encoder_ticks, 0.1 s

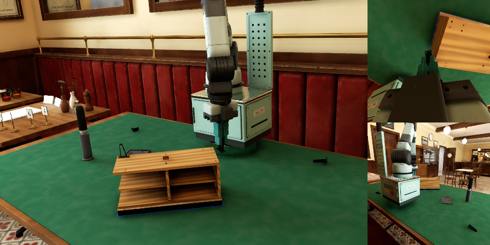R joints -28 32 8 123 -13 28 -20, 318 186 173, -2 -5 -100, 93 -37 0, 8. Camera 1178 846 573, -69 -66 -30, -67 74 -8
1724,2408,2142,3452,1897,2372,1816,8

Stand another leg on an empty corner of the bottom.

1795,2391,2204,3445,1860,2404,1656,5
